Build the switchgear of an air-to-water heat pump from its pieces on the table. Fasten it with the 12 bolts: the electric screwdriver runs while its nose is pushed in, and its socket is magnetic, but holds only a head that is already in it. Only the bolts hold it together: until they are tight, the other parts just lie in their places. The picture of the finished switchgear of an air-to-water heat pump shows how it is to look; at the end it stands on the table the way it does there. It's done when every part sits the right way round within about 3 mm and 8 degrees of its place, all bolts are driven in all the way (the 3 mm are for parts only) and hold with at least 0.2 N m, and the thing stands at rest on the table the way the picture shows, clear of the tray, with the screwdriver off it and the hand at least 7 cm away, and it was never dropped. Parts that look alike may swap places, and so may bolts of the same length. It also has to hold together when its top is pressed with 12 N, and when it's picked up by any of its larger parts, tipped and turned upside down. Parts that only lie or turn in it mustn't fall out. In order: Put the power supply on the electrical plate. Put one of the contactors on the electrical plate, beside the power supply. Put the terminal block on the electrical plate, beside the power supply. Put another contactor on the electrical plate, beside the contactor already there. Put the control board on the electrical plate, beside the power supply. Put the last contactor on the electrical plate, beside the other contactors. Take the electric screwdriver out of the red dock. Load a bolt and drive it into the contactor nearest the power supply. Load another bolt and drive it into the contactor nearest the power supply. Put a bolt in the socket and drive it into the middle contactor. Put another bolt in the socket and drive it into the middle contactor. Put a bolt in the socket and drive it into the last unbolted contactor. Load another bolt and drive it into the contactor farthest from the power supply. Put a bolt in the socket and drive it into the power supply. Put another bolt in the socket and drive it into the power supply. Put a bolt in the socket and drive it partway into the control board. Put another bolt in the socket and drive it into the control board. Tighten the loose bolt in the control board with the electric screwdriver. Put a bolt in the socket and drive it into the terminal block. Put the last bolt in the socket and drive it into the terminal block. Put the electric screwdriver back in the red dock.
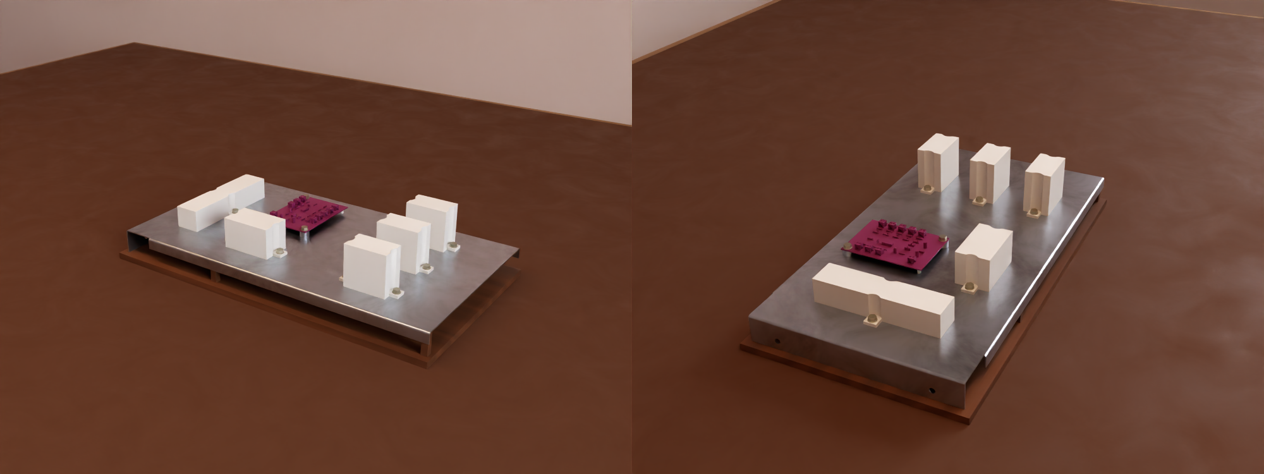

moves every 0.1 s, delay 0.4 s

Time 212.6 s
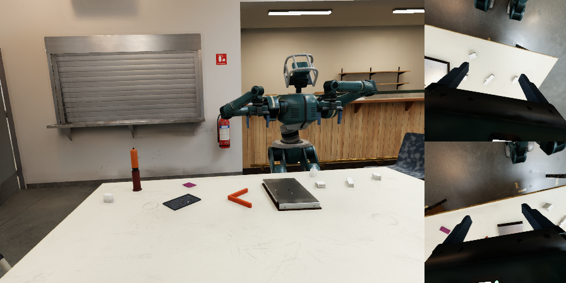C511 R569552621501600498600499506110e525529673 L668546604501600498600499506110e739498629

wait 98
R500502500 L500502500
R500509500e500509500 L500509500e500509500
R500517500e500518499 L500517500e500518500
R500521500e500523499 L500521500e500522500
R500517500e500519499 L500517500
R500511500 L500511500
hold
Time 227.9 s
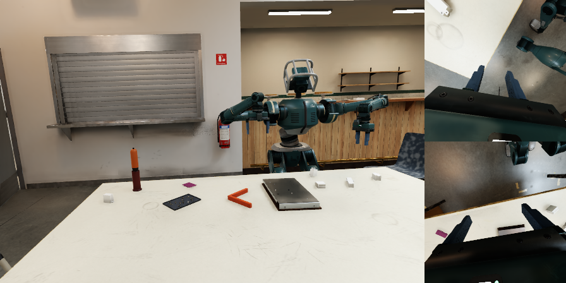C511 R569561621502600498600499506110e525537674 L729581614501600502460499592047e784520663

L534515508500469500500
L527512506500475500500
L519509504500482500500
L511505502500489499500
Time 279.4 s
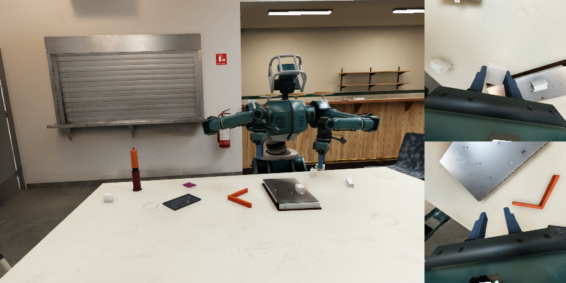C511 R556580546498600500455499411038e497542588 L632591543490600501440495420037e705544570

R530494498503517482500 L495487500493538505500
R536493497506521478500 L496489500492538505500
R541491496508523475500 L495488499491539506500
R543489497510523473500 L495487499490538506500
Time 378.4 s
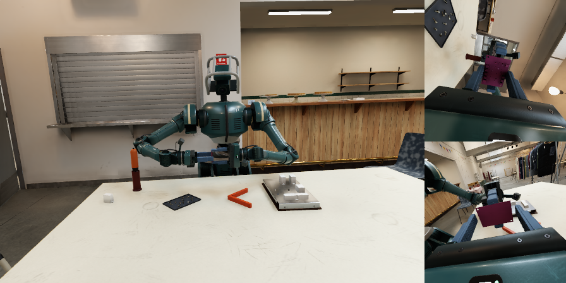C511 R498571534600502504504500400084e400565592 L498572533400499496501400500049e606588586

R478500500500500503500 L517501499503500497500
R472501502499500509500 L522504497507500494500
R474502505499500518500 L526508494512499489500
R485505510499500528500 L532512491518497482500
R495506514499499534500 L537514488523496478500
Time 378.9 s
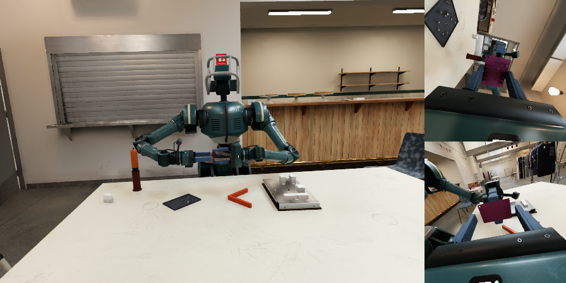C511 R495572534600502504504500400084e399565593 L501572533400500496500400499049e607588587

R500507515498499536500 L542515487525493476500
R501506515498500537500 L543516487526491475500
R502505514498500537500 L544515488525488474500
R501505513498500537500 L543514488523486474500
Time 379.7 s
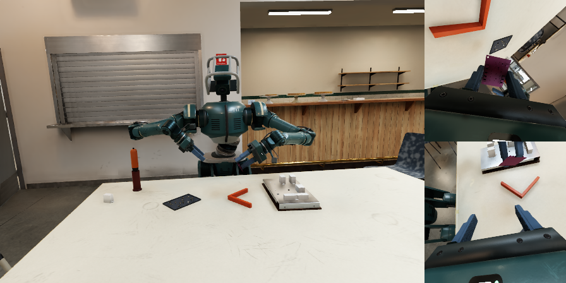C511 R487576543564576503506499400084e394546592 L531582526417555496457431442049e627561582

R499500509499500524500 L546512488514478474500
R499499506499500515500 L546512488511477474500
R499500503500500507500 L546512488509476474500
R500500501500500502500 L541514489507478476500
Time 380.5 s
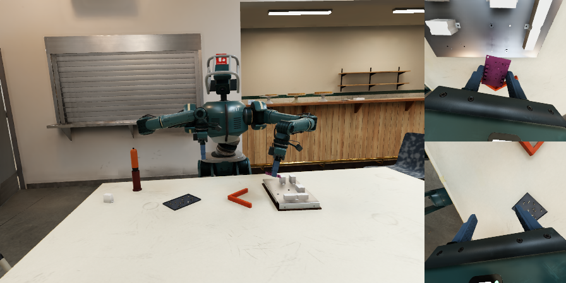C511 R486577551498600498506498400084e413536567 L569591517479598499483495401049e627541575

L501523499
L500517499
L500509499500500500500
hold
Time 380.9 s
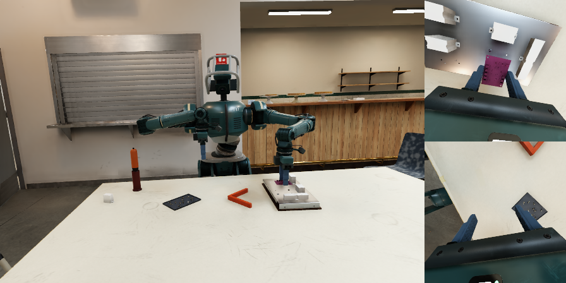C511 R486577551498600498506498400084e414536566 L577600515497600500499500400049e623541572

L499500500
hold
hold
hold
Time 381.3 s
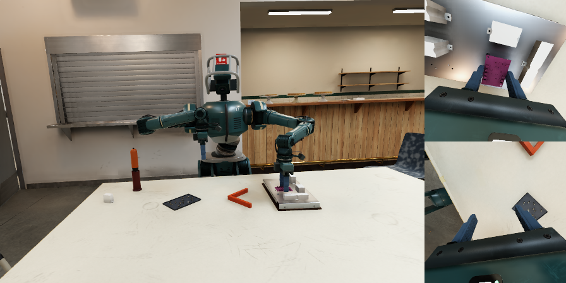C511 R486577551498600498506498400084e413536566 L577606514498600500500500400049e622544572

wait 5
L500501500
L500504501
L500506501
L500506501
L501504500
L501504500
L500503500
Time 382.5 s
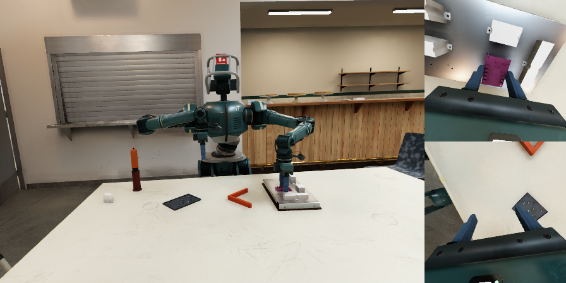C511 R486577551498600498506498400084e413536566 L577607514497600500499500400049e622544572

hold
hold
L500501500
hold
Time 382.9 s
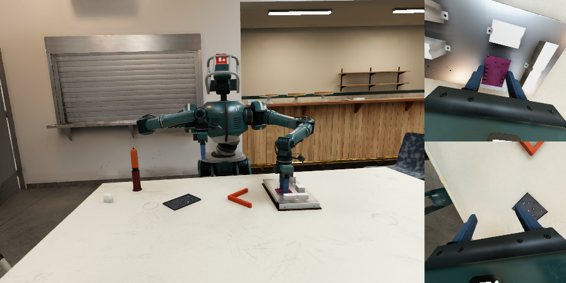C511 R486577551498600498506498400084e413536566 L577609514497600500500500400049e622545572

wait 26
L500501500500500500514
L500501500500500500511
L500501500
hold
hold
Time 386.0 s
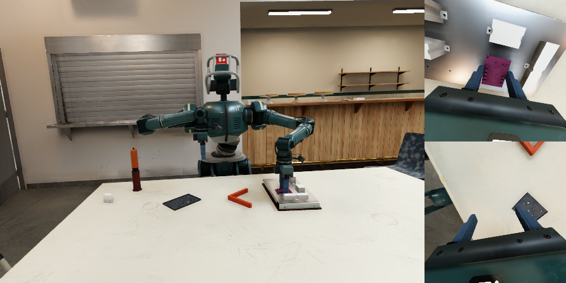C511 R486577551498600498506498400084e413536566 L577609515498600500500500400049e622545572

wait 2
R494500498500504500500 L500494500
R486501496500509500500 L500485500
R475501491500516500500 L500475500
R467501487500523500500 L499469500500500500482
R458500483500529500500 L490467502
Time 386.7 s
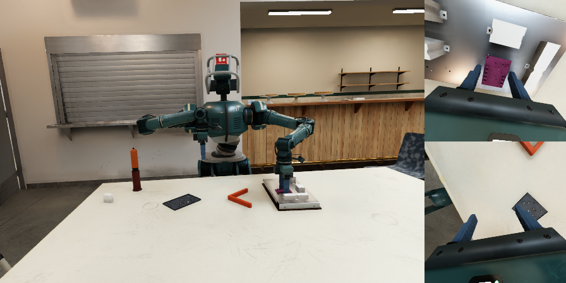C511 R486577551498600498506498400084e413536566 L577610515498600500500500400060e622546572

R454500482500531500500 L477471504500502500500
R452500482500532500500 L463480507500503500500
R452500482500532500500 L455491509500504500500
R455500483500530500500 L451499511501504500500
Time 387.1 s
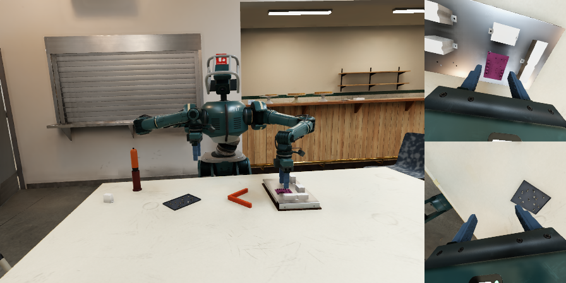C511 R476577547498600499483499401084e407536573 L577600515497600500500500400053e623542572

R458500485500528500500 L452502509500504500500
R467500488500522500500 L451502509500504500500
R477500491500515501500 L450501510500504500500
R488500495500508501500 L451500510500504500500
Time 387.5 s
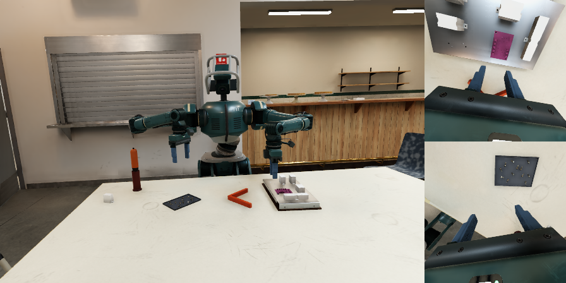C511 R457577540498600500441499419084e397536584 L564592517497600499496499400042e618539568

L451500510500504501500
R500500500500501500500 L451501511500504501500
L450502512500505500500
R500500500 L450502512500505500500
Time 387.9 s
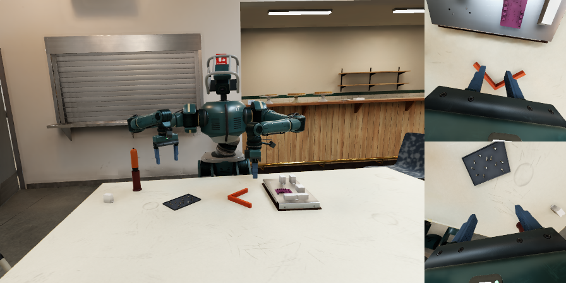C511 R442577534499600501418499443084e394536590 L543592521498600500490500401042e605539562

L450501511500504501500
L451501510500504501500
L453501509500504500500
L462501507500503500500
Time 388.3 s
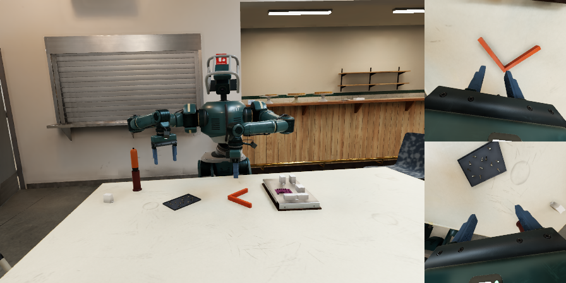C511 R441577534498600501416499446084e394536590 L522592525498600500484500401042e589540557

L471501505499502500500
L484501502
L494500501
hold
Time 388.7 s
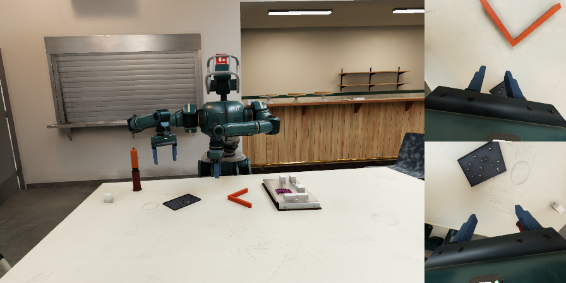C511 R441577534498600501416499446084e394536590 L501593529498600501478500403042e570540556

hold
hold
hold
B500499500
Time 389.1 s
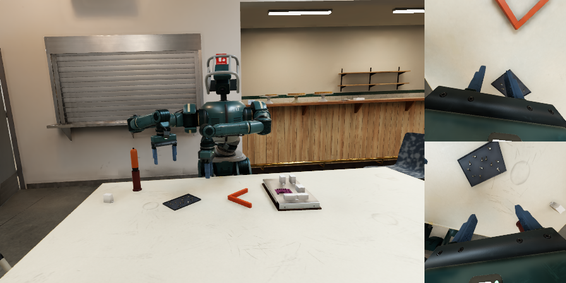C511 R441577534498600501416499446084e394536590 L493593531498600500476500403042e562540557

B500496500
B500492500
B500488500
B500485500
B500482500
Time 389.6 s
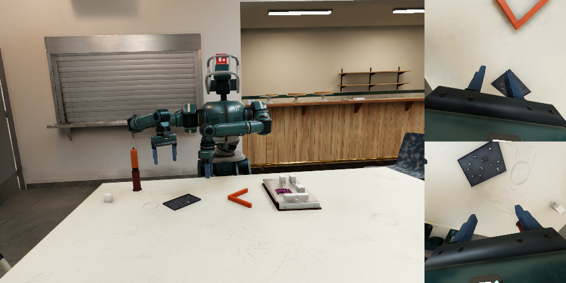C511 R441577534498600501416499446084e393536590 L493593531498600500476499403042e562540557

B500478500
B500475500
B500472500
B500470499
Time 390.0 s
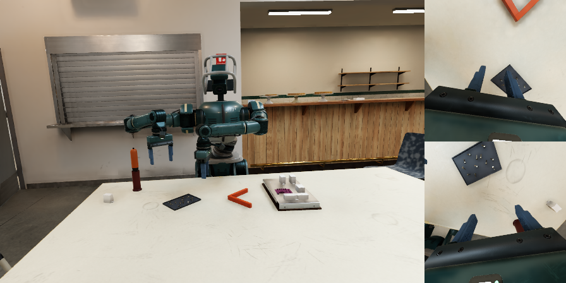C511 R436577534498600501416499446084e389536590 L488593530498600500476500403042e558540557

B500467499
B500465500
B500463500
B500463500
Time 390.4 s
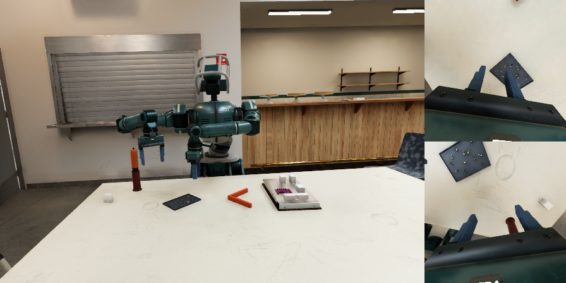C511 R425577533498600501416499446084e379536589 L477593530498600500476500403042e548540557

B500462500
B500460500
B500459500
B500460499
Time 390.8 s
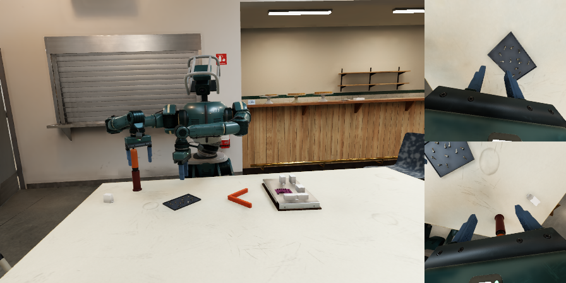C511 R410577532498600501416499446084e364536589 L462593529498600500476500403042e533540556

B500461499
B500462500
B500463500
B500464500
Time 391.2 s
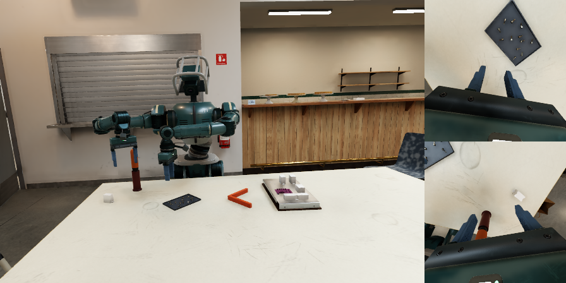C511 R393577531498600501416499446084e347536588 L445593528498600500476500403042e516540555

B500465500
B500468500
B500471500
B500474500
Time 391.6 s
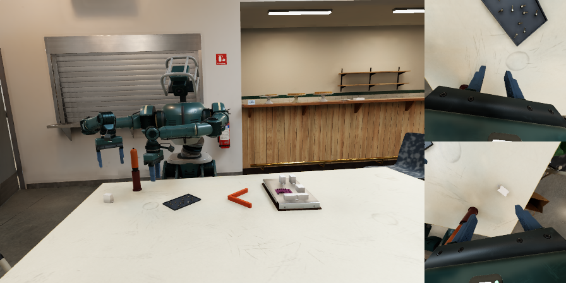C511 R377577531498600501416499446084e331536587 L428593527498600500476500403042e500540554

B500476500
B500479499
B500482499
B500486500
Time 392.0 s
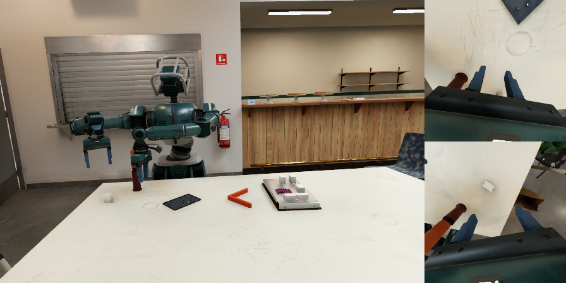C511 R363577530498600501416499446084e317536587 L415593527498600500476500403042e486540553

B500489500
B500493500
hold
B500499500
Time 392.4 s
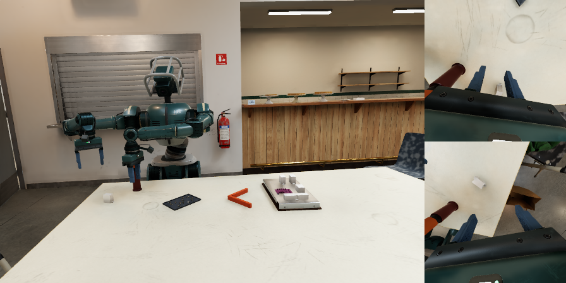C511 R354577530498600501416499446084e308536586 L406593526498600500475500403042e476540553

B500499500
B500497500
B500496500
B500495500
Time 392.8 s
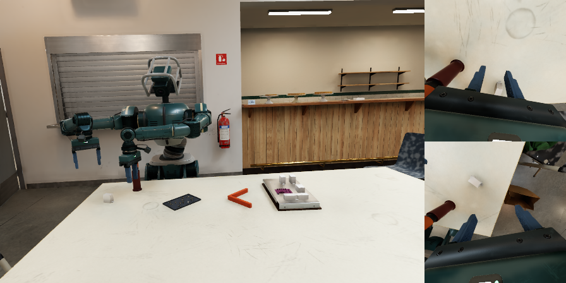C511 R352577529498600501416499446084e304536586 L404593526498600500476500403042e473540552

B500495500
B500494500
B500493500
B500491500
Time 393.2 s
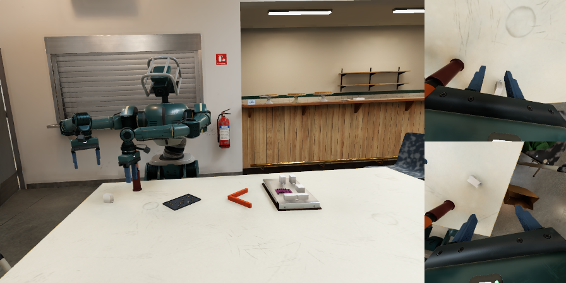C511 R351577529498600501416499446084e304536586 L403593526498600500476500403042e472540552

B500491500
B500490500
B500490500
B500490500
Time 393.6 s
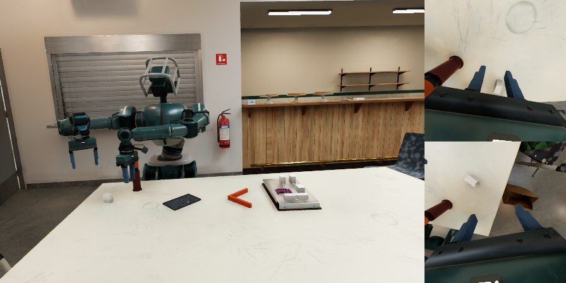C511 R348577529498600501416499446084e301536586 L400593526498600500476500403042e470540552

B500490500
B500489500
B500489500
B500489500
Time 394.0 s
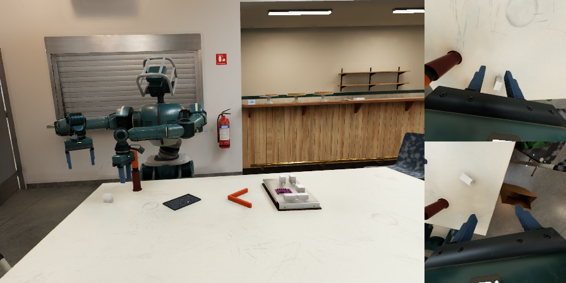C511 R344577529498600501416499446084e297536586 L396593526498600500476500403042e466540552

B500489500
B500489500
B500490500
B500491500
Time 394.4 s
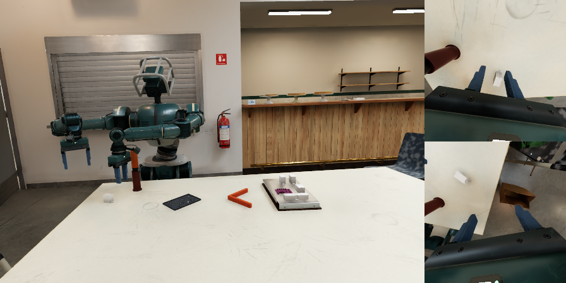C511 R339577529498600501416499446084e292536585 L391593526498600500476500403042e461540552

B500491500
B500491500
B500492500
B500493500
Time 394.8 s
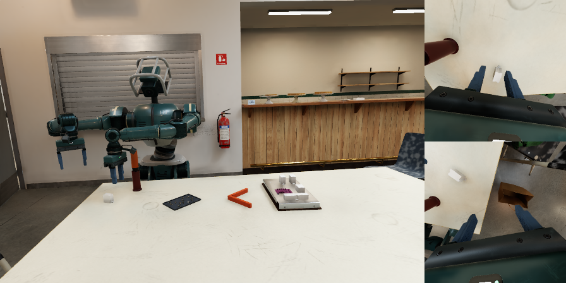C511 R335577529498600501416499446084e288536585 L387593525498600500476500403042e456540552

B500494500
B500495500
B500496500
hold
